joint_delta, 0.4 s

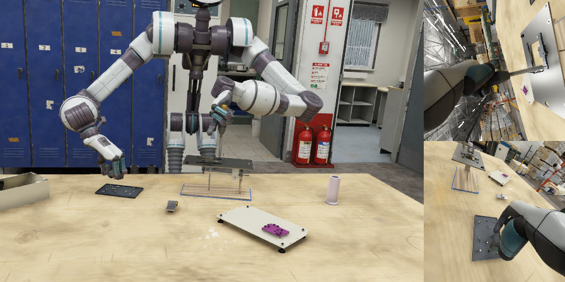R joints 29 45 -9 93 73 -72 -37, 630 -386 48, -9 8 -99, 70 71 -1, 0, tips 24 46 133, 27 71 135, 8 54 93. L joints 64 36 -71 126 -13 -79 1, 673 45 267, 77 48 -42, -55 83 -6, 0, tips 85 -118 98, 31 -43 90, 7 -45 70. Torso joints 518. Base. Camera 1966 -312 532, -95 20 -24, 19 98 6

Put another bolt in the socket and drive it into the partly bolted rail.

R500500500500500500500500t500500500i500500500m500500500 L499500501502501498500500t499500501i501498495m500497499 B500500500
